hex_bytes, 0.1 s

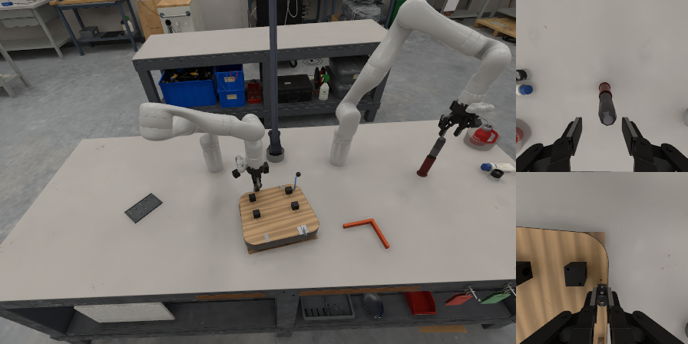R -46 818 733, -1 100 0, -22 0 98, 11. L 788 668 871, 0 100 1, -100 0 -2, 56. Camera 929, -3 71 71, 100 5 0

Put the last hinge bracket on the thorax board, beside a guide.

8077FE82F7FC81E81AEDB800800800800800800593
